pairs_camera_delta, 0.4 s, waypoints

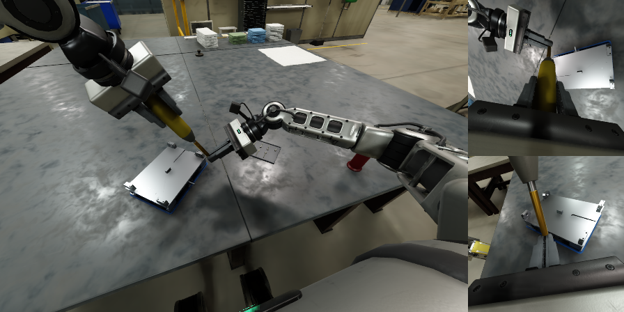R -64 2 476, -83 53 16, -32 -69 65, 2. L -140 -86 345, 25 32 91, -79 61 0, 34. Base. Head -18 47. Camera 456, 0 -68 -73

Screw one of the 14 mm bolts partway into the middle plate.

R: position x=+1 y=+2 z=+2 rotation rx=-0.5 ry=-0.4 rz=+0.2 grip=+2 | L: position x=+2 y=+2 z=+2 rotation rx=-0.3 ry=+0.2 rz=+0.7 grip=-34 | base forward=+0 left=+0 turn_left=+0.0 | head pan=+0.1 tilt=+0.0
